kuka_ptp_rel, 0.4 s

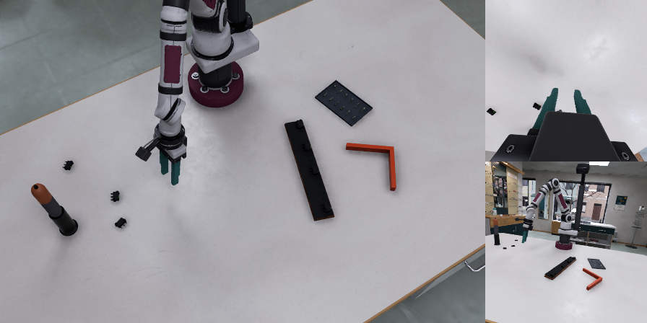R joints 43 26 120 -21 28 -140, 264 -276 91, 6 -18 -98, 98 20 2, 32. Camera 888 -409 1184, -44 25 -86, 50 86 -1

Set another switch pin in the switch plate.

PTP_REL {A1 9.05, A2 0.81, A3 -1.03, A4 -3.44, A5 -0.76, A6 3.06}
